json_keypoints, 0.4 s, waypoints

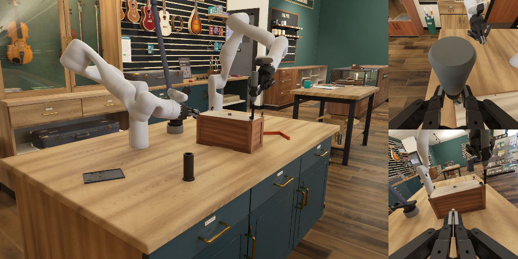R 407 -316 221, -9 97 -21, 97 4 -23, 2. L 551 -51 300, 0 -77 -64, -100 0 0, 30. Camera 1226 -1304 464, -62 75 -24, 77 64 1
{"right": {"points": [417.8, -432.4, 246.3, 396.6, -316.0, 223.6, 417.8, -315.2, 218.6]}, "left": {"points": [551.5, 41.3, 377.2, 526.3, -50.9, 300.5, 576.4, -51.0, 300.5]}}

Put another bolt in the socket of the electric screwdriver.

{"right": {"points": [425.2, -390.5, 250.6, 405.0, -272.5, 237.9, 424.9, -270.8, 237.6]}, "left": {"points": [551.3, 41.6, 378.1, 541.1, -50.7, 301.4, 561.1, -50.7, 301.5]}}
